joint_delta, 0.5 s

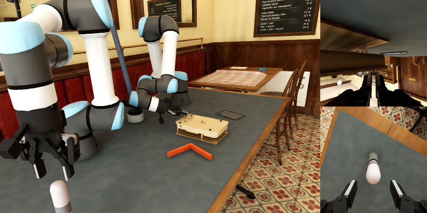R joints -51 3 104 107 90 12, 473 -719 994, -1 1 -100, -89 -45 1, 61. L joints 66 26 117 108 154 -52, 319 50 846, 71 60 -36, -64 77 0, 6. Camera 913 -887 1257, -59 74 -32, 79 61 -6

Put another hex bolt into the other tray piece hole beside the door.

R500500500500500500501 L505519488450521557494
